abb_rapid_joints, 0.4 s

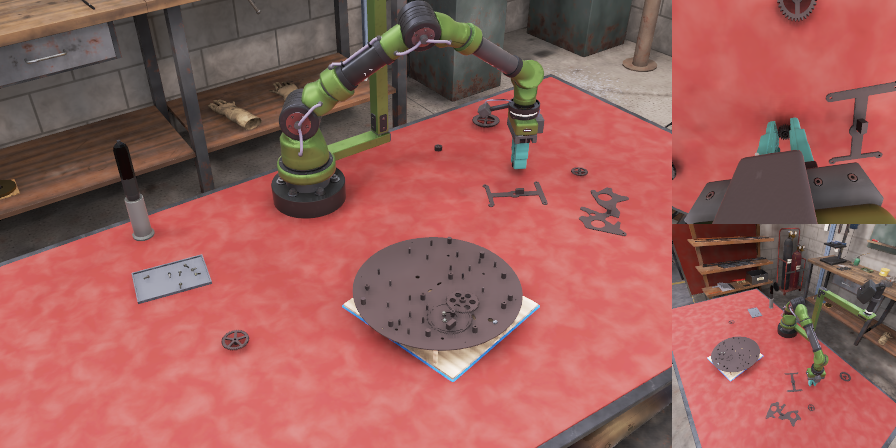R joints -53 48 24 83 -39 63 7, 179 471 22, 1 1 -100, 87 -50 0, 19. Camera 1238 -579 917, -72 37 -59, 50 87 -6
MoveAbsJ [-53.5,48.3,24.1,82.7,-39.4,62.7,6.7], vmax, fine, tool0;
g_MoveTo 19.0;

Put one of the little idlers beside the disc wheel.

MoveAbsJ [-47.0,39.3,25.7,88.2,-37.4,66.6,0.0], vmax, fine, tool0;
g_MoveTo 0.0;
